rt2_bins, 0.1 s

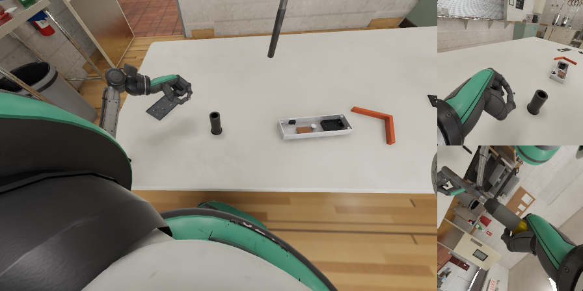R 442 121 512, 57 82 -8, -82 57 -9, 0, tips 35 61 104, 20 35 71, 5 35 71, -9 30 66, -21 29 64. L 434 321 123, 4 -70 -71, -99 7 -13, 0, tips 17 -39 106, 19 -52 108, 7 -43 70, -10 -40 63, -21 -40 57. Base. Head 26 54. Camera 124 32 503, 41 25 -87, 43 -90 -6

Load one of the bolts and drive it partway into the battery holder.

0 128 128 128 128 128 128 255 128 128 128 128 128 128 129 128 128 128 128 128 128 128 128 126 115 134 114 129 126 255 128 128 128 128 128 128 128 128 128 128 128 128 128 128 128 128 128 128 128 128
